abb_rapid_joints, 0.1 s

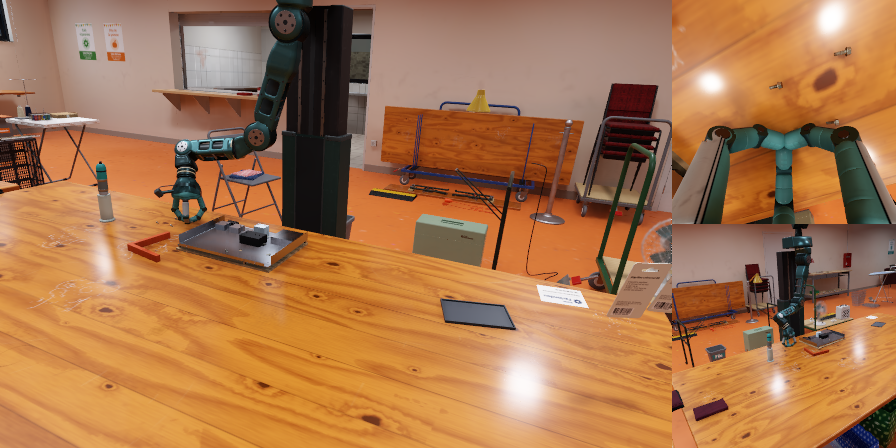R joints 73 10 72 38 -96 71, 239 -294 -3, 0 0 -100, -81 -58 0, 0, tips 0 -8 136, 7 4 136, -8 5 136. Torso joints 753. Base. Camera 1257 692 494, -86 -38 -34, -41 91 5
MoveAbsJ [73.2,10.0,72.4,37.8,-95.6,70.7], vmax, fine, tool0;
g_MoveTo 0.0;
Set_thumb [0.0,-7.8,135.8];
Set_index [6.8,3.9,135.9];
Set_middle [-7.9,4.6,135.9];
Set_torso [753.0];
Set_base [0.0,0.0,0.0];

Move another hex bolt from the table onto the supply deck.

MoveAbsJ [73.1,10.0,72.3,37.8,-95.6,70.7], vmax, fine, tool0;
Set_thumb [0.0,-4.8,133.5];
Set_index [2.4,1.5,132.7];
Set_middle [-2.9,1.0,132.5];
Set_base [0.1,0.0,0.0];
